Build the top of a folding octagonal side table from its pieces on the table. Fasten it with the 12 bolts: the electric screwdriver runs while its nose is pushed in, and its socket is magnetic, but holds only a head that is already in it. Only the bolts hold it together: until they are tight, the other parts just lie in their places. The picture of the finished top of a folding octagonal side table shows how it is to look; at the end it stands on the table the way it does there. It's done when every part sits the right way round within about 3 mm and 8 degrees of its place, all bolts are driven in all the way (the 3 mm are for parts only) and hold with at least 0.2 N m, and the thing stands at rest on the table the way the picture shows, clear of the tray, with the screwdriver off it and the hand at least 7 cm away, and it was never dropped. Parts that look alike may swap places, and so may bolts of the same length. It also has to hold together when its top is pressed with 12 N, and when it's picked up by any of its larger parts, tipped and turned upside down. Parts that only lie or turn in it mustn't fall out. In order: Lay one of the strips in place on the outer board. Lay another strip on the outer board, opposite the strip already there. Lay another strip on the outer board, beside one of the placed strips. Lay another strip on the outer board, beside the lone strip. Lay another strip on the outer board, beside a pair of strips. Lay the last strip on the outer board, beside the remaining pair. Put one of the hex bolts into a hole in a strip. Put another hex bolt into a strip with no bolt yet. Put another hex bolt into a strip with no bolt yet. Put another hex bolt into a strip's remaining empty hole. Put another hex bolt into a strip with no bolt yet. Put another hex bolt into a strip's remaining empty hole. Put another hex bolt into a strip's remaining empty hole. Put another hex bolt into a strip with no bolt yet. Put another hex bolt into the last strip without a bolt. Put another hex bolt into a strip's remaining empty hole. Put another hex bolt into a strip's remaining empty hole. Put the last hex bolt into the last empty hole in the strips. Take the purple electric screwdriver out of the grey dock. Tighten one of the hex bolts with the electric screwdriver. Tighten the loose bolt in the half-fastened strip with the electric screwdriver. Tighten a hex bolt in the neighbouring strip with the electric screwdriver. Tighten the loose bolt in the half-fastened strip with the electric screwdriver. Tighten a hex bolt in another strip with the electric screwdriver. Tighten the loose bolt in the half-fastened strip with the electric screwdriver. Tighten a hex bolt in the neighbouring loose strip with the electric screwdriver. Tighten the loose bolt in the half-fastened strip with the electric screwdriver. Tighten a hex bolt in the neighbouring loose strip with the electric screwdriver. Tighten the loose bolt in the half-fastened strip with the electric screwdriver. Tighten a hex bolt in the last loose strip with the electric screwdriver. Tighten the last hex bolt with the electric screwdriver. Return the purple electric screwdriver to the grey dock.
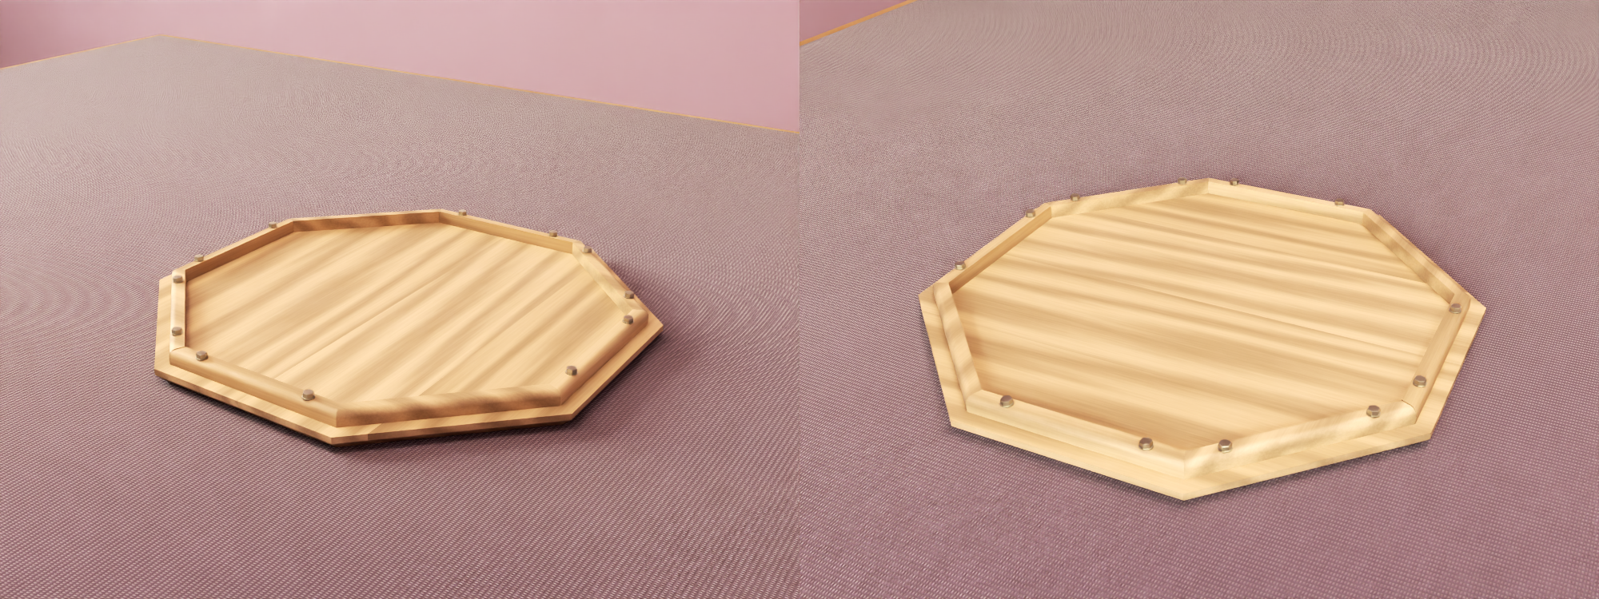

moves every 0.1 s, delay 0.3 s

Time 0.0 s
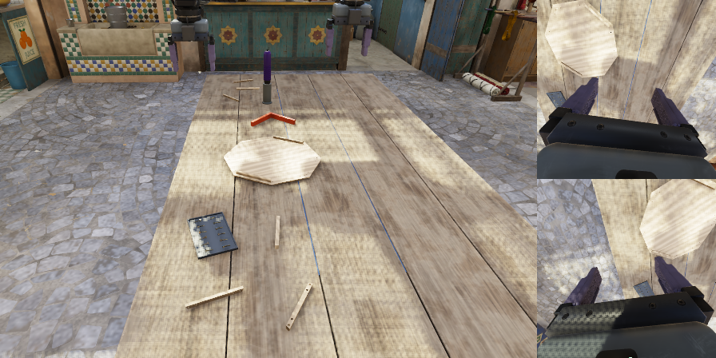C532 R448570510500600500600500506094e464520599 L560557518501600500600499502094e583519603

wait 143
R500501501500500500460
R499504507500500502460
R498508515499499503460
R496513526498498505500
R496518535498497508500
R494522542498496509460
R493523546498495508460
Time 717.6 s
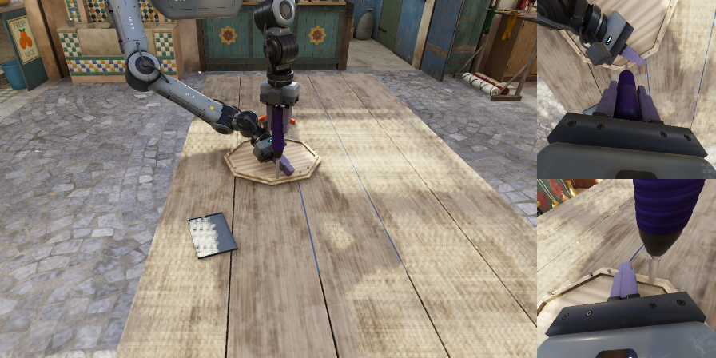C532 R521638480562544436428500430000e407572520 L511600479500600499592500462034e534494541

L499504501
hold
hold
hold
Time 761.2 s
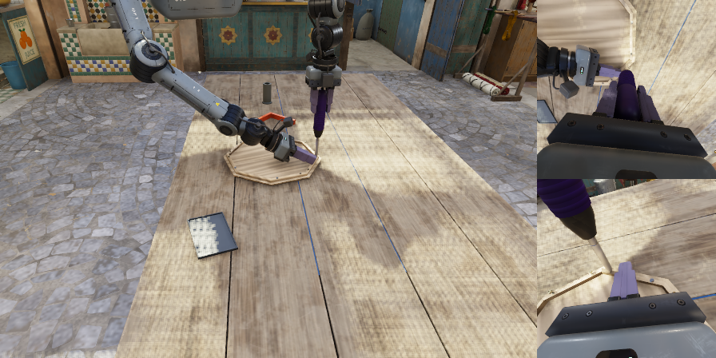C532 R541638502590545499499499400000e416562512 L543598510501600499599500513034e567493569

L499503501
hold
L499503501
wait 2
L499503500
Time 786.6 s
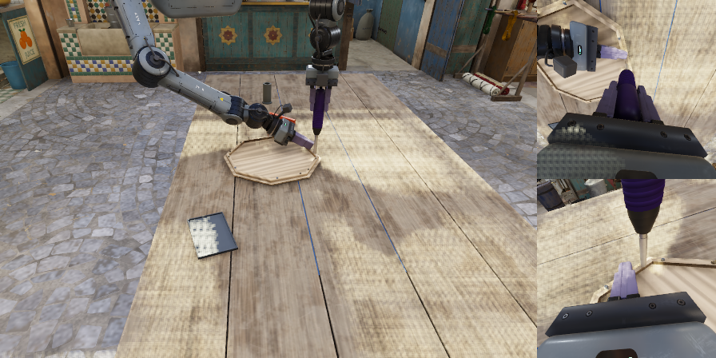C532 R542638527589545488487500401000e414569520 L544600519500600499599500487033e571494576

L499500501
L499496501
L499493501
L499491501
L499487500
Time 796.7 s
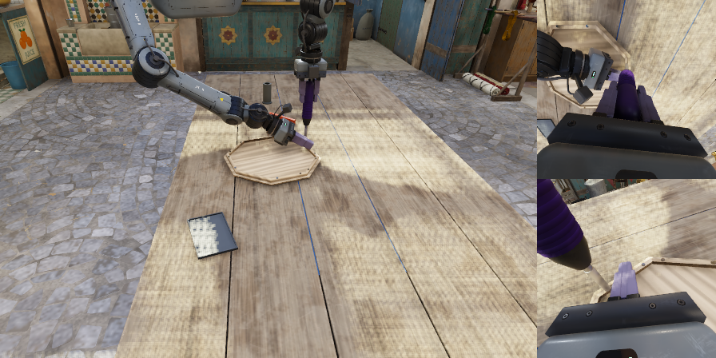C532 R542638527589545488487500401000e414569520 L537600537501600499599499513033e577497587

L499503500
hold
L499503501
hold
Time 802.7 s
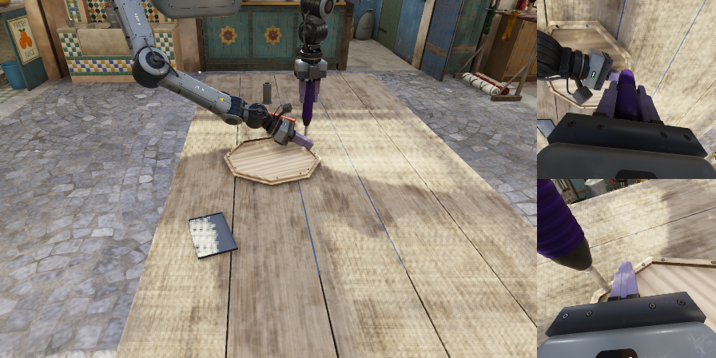C532 R542638527589545488487500401000e414569520 L537600537501600499599499513033e577498587

L500487500
L501488500
L504490500
L511490499
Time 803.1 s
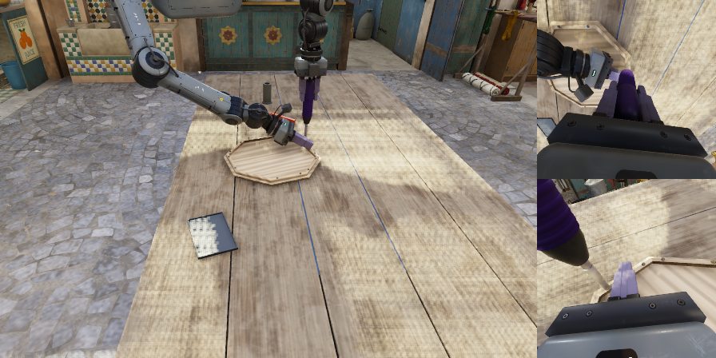C532 R542638527589545488487500401000e414569520 L537597537501600499599499513033e577497588

L518489498
R498503500 L519490498
R498499500 L516492498e502494508
R494492501 L510495499
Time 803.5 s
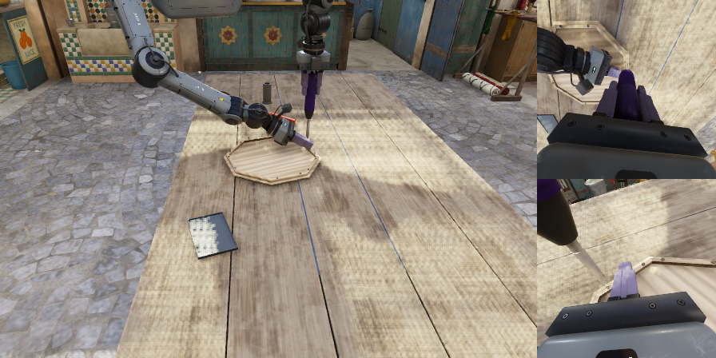C532 R542638527589545488487500401000e414569520 L539593537501600499599499513033e578495591

R488484502 L505498499
R479482502
R471482503 L500499499
R473487503
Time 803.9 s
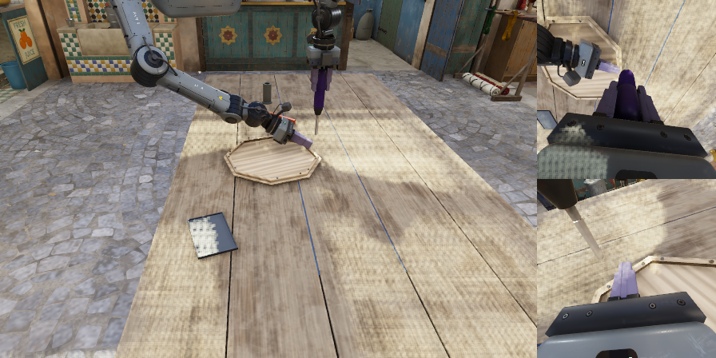C532 R541636528588546488487500401000e412568519 L546589537501600499599499513033e579493594

R482493503
R491496502
R496498501
hold
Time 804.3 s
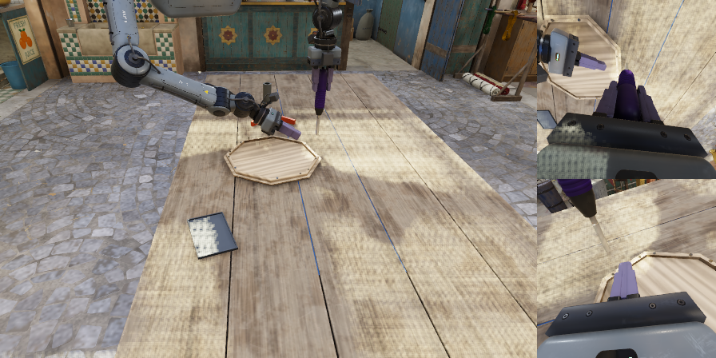C532 R529629529588546488487499401000e401566512 L546590536501600499599499513033e579493594

hold
R501500500
hold
hold
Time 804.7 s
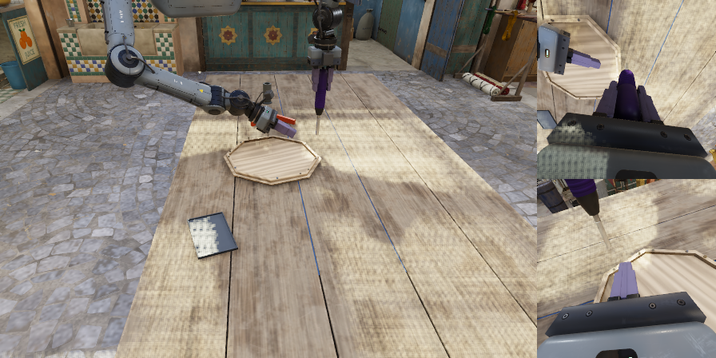C532 R527628529588546488487499401000e398566511 L547590536501600499599499513033e579493594

hold
B499499502
B497495510
B495488521
B492482533
B489476544
B486471554
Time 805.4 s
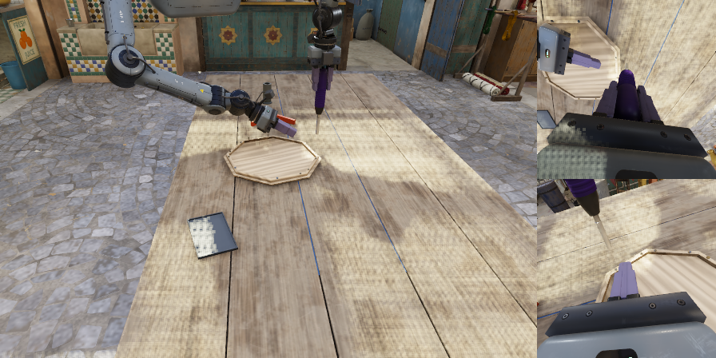C532 R527628531588546490489499401000e399566510 L547589539501600499599499515033e578493596

B485467561
B484463567
B483461572
B482459575
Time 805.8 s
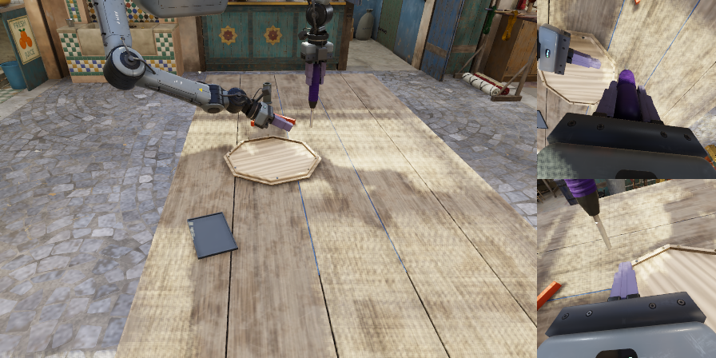C532 R524628545589546503504499400000e400566506 L542589555501600499596499529033e566493615

B482459575
B483460574
B484462570
B485464565
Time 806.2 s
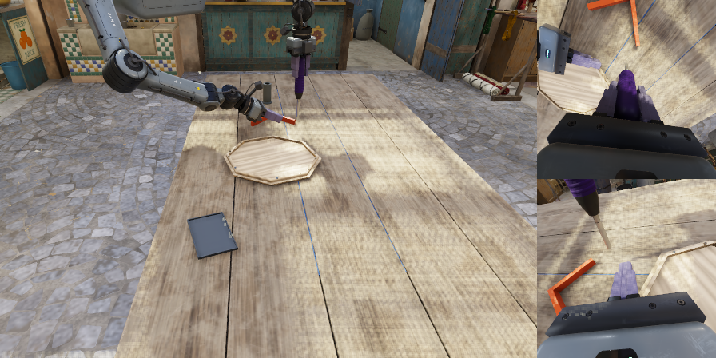C532 R514628565586546523526499403000e402566499 L530590579501600499587499550033e541493642

B486468559
B487473551
B490478541
B492484530
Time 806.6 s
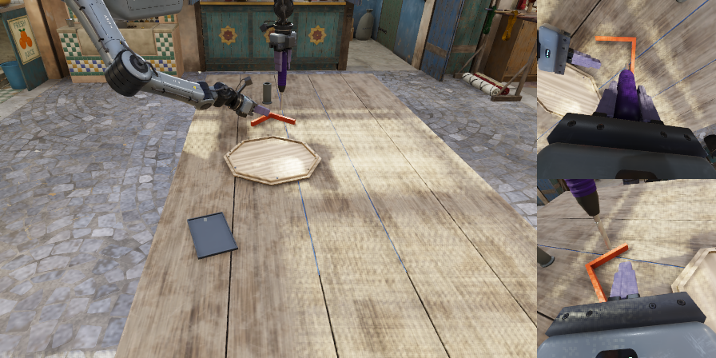C532 R502628581579546541546499411000e407566493 L514590598501600499574499567033e511493662

B495490519
B498496508
hold
hold
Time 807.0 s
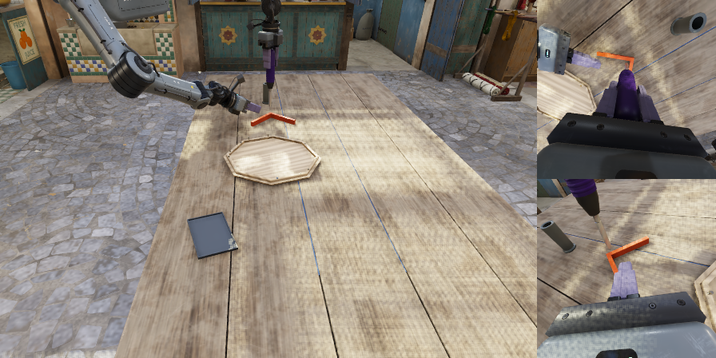C532 R494628588574546550556499417000e410566490 L504590607501600500566499575033e491493672

hold
hold
hold
hold
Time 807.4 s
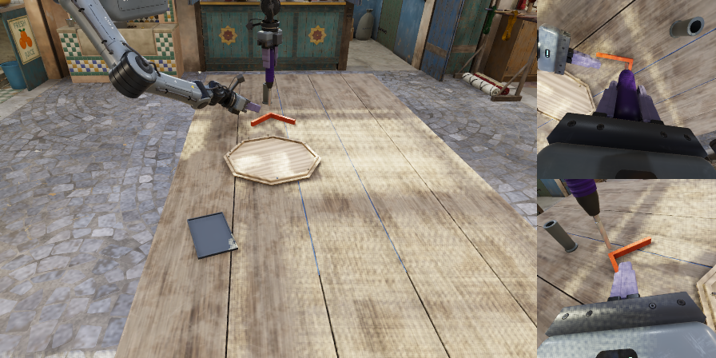C532 R494628589573546550557499418000e411566489 L504590607501600500565499576033e489493672

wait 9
R499499498500499500500 L502499497500501500500
R496499494500497500500 L506499491500504500500
R492498487500493500500 L512499480500508500500
R487497480500489500500 L518499468500512500500
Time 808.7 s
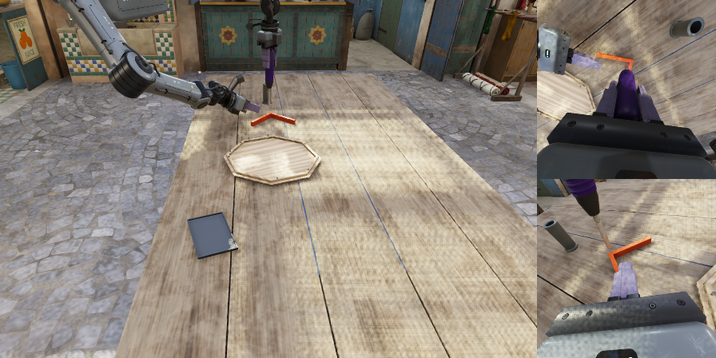C532 R494628589573546550557499418000e411566489 L504590607501600500565499576033e489493672

R485497475500486500500 L520500459500516500500
R486499473500484500500 L518501456500518500500
R489501473500483500500 L513502456499518499500e509497456
R493503474501483500500 L506502456499518499500
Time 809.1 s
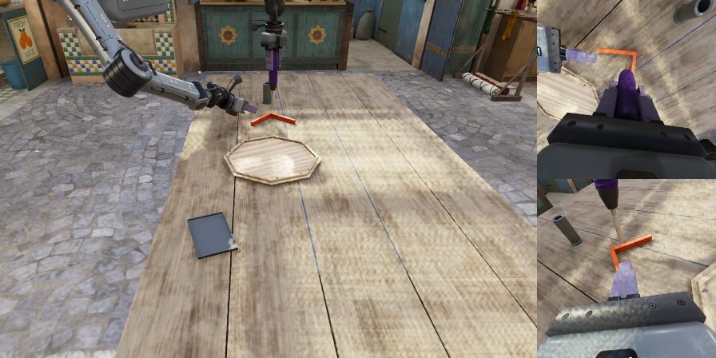C532 R490627584568546557565499424000e409562481 L509590599501600500574499567033e493492663

R498504474501482500500 L499501456500518499500
R504505474500482500500 L492501455500518500500
R510506475499483500500 L486502455500518500500e499499458
R514507477500483500500 L480502457500517500500
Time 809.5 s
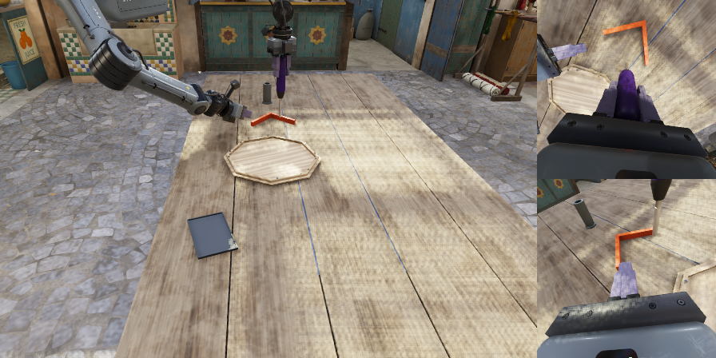C532 R484628572552545572581499442000e409553470 L515591579501600499590499544033e497492644

R517508478500483500500 L480501463499515500500
R520509480500484500500 L486500475499510500500
R519509485500487501500 L493500487500505499500
R513506491500492500500 L498499495500502500500
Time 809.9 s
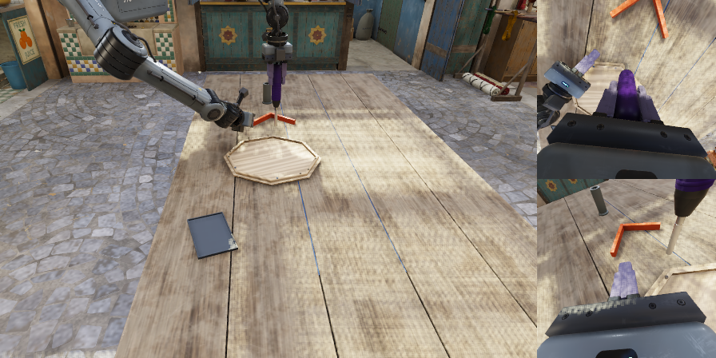C532 R488630561531545584594499466000e415547470 L509592559501600499598499518033e497492624

R507503494500495500500 L499499498500501500500
R503502496 L499499499
hold
hold
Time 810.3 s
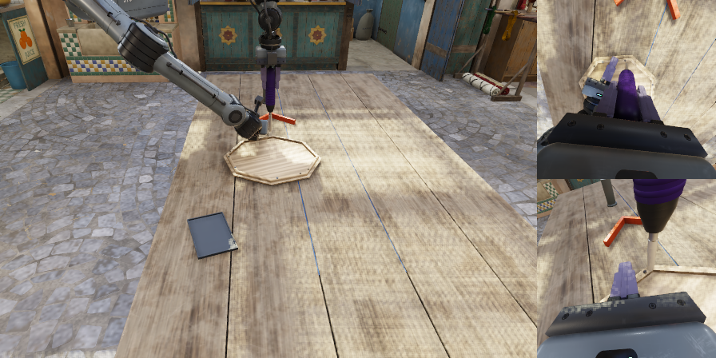C532 R495634554514545588599499484000e425546481 L505593551501600498600499508033e496493618

hold
hold
hold
R501500500
hold
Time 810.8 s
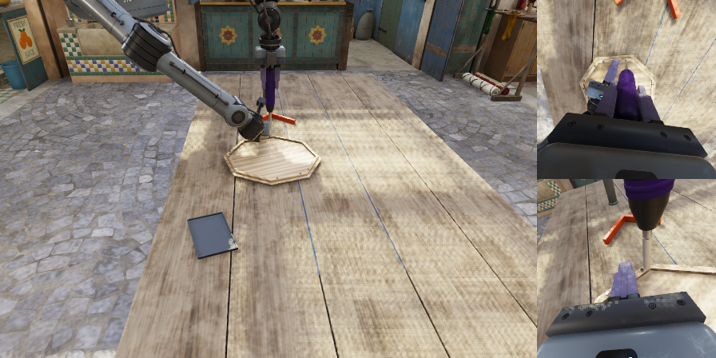C532 R495634553512545588599500486000e426546483 L505593551501600498600499507033e496493618

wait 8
R500500499
R500502499
R499505498
R498507498
R498507498
R498506498
